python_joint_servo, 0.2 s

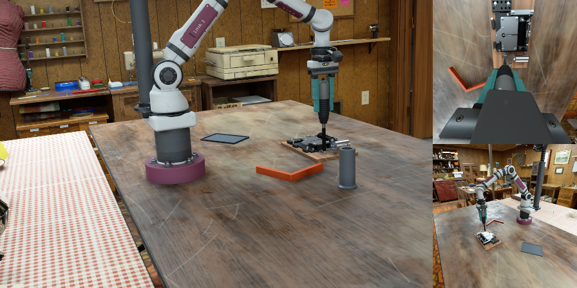R joints 8 35 87 -19 68 -111, 443 -64 153, 0 0 -100, 99 -10 0, 32. Camera -315 -1402 450, 29 92 -25, 95 -32 -7
arm.servo_j([0.145, 0.604, 1.527, -0.324, 1.187, -1.941])
arm.gripper.move(0.032)

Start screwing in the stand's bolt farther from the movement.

arm.servo_j([0.147, 0.605, 1.530, -0.323, 1.181, -1.940])
arm.gripper.move(0.000)
